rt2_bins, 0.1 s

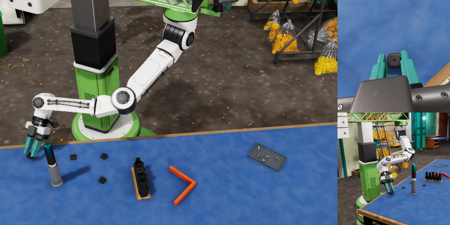R -113 -550 39, -4 -67 -74, -100 9 -3, 26. Base. Camera 751 -1339 1275, -23 69 -68, 93 36 5

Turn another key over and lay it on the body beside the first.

0 137 130 130 131 107 114 206 128 128 128
